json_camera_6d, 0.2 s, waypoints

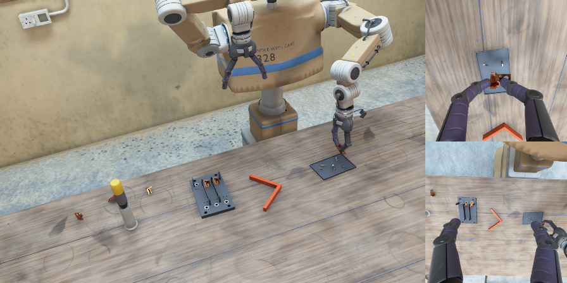R 112 -213 1302, 12 78 61, 95 -26 15, 126, tips 0 -74 146, 0 74 147. L 479 16 1404, 11 79 60, 29 56 -78, 15, tips 0 15 146, 0 -16 147. Base. Camera 1025, -12 -78 -61
{"right": {"position": [0.112, -0.213, 1.302], "rotation": [-0.279, -0.564, 0.777, 0.953, -0.260, 0.154], "gripper": 0.126, "thumb": [0.000, -0.074, 0.146], "index": [0.000, 0.074, 0.147]}, "left": {"position": [0.479, 0.016, 1.404], "rotation": [0.951, -0.260, 0.165, 0.288, 0.557, -0.779], "gripper": 0.015, "thumb": [0.000, 0.015, 0.146], "index": [0.000, -0.016, 0.147]}, "base": [0.000, 0.000, 0.000]}

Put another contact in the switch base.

{"right": {"position": [0.112, -0.213, 1.302], "rotation": [-0.279, -0.564, 0.777, 0.953, -0.261, 0.153], "gripper": 0.126, "thumb": [0.000, -0.074, 0.146], "index": [0.000, 0.074, 0.147]}, "left": {"position": [0.479, 0.016, 1.404], "rotation": [0.951, -0.260, 0.165, 0.288, 0.556, -0.780], "gripper": 0.000, "thumb": [0.000, 0.012, 0.145], "index": [0.000, -0.012, 0.145]}, "base": [0.000, -0.042, 0.000]}
